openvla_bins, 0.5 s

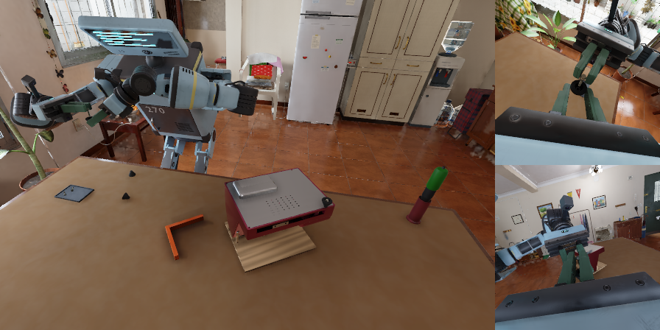R -489 -173 718, 98 6 -20, -20 53 -82, 8. L -472 -139 739, -83 50 22, -12 -55 82, 28. Base. Camera 649, 3 -83 -55

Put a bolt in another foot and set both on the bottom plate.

128 135 133 128 128 128 0 128 128 128 128 128 128 0 128 128 128
